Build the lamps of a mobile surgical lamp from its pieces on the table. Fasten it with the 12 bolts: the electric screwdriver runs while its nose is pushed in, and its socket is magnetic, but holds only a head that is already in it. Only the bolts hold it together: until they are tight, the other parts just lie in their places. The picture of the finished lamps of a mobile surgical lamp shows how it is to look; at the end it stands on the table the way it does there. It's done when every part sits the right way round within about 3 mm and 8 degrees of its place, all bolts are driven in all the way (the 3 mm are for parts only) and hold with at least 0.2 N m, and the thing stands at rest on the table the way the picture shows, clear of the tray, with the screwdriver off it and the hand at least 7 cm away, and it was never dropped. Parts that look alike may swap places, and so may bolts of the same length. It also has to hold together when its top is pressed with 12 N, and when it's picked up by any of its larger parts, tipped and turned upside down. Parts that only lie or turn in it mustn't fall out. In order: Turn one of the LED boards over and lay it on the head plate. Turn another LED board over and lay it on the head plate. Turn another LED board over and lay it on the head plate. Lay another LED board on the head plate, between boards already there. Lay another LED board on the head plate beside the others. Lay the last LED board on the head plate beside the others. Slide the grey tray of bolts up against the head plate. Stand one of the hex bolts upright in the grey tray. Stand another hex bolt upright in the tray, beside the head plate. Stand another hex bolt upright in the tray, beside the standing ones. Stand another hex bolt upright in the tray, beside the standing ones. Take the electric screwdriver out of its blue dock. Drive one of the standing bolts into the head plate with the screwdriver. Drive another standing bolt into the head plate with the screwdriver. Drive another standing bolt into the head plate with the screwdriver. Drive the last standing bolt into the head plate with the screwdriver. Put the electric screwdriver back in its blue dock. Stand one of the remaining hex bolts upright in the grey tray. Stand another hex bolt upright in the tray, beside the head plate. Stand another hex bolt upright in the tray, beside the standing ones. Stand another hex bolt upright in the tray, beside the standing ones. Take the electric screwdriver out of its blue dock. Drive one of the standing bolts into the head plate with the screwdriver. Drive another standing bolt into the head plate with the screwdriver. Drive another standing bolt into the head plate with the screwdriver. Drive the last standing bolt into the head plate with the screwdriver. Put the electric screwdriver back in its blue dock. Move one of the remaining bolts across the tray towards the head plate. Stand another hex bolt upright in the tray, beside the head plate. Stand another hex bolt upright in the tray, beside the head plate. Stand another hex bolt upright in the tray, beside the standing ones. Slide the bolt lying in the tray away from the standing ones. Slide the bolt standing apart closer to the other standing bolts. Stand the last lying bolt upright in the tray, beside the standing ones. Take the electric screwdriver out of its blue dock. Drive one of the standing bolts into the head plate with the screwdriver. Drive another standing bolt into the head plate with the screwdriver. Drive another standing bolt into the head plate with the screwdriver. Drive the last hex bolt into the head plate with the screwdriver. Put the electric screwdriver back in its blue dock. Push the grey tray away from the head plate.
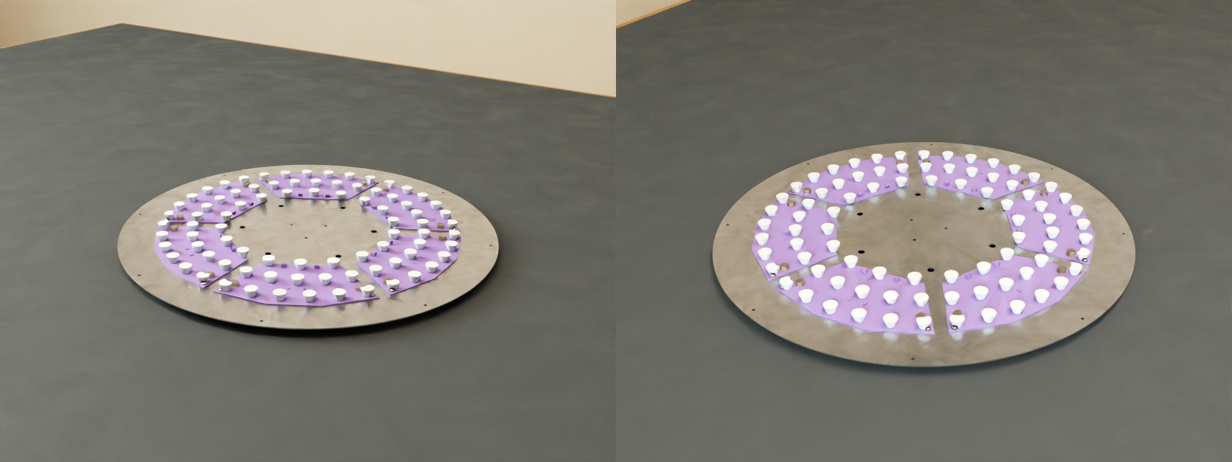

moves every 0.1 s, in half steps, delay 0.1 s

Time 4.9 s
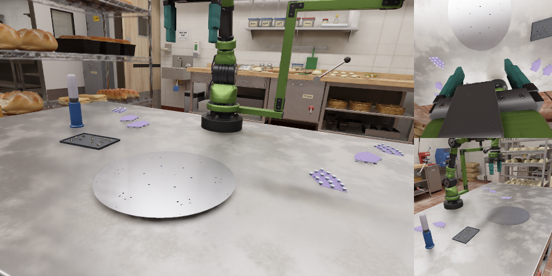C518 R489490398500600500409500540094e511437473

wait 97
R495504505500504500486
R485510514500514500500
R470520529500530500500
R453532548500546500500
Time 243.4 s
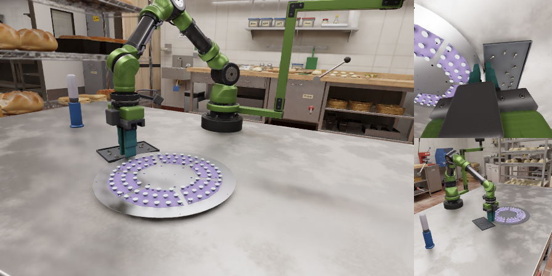C518 R449561403500600501427500569016e468460464

R486484531520540474500
R478492541526554464500
R477496544525560456500
R478496541520562451500
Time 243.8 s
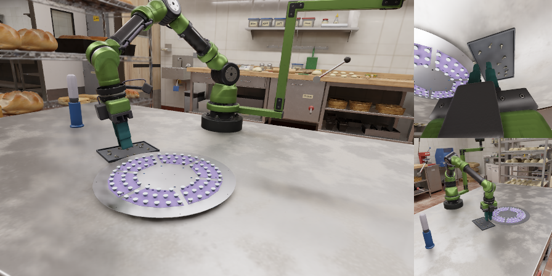C518 R446558408520597511449501586016e464465464

R479496537514560453500
R481502530508550461500
R489514520503532474500
R496520509501514487500
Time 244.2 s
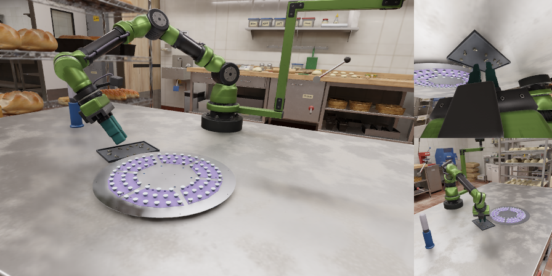C518 R441557416555583505490501600016e455476467

R499514502501504496500
hold
hold
hold
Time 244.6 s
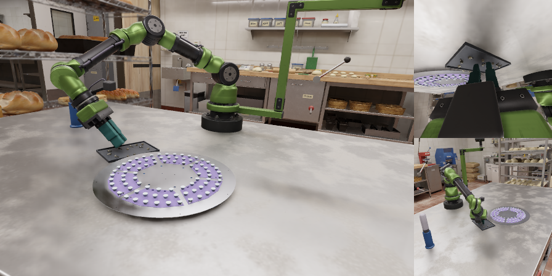C518 R440560417560580502497500600016e452479468

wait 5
R501506502
R499514504500502500500e492508508
R499514504
hold
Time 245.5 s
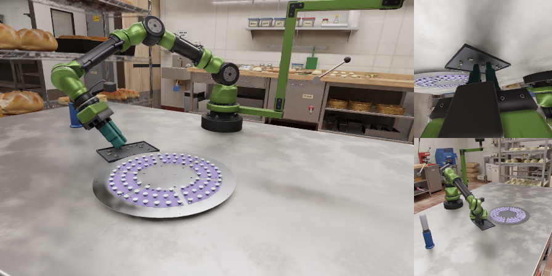C518 R440561418560580501497500600016e452480469

hold
R500500500500500500497
hold
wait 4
R502500499500500500497
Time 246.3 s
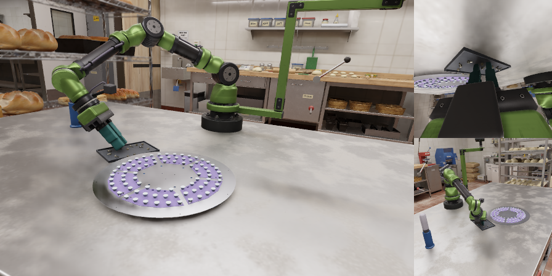C518 R440562418560580501498500600013e451480469

hold
R500500500500500500497
hold
hold
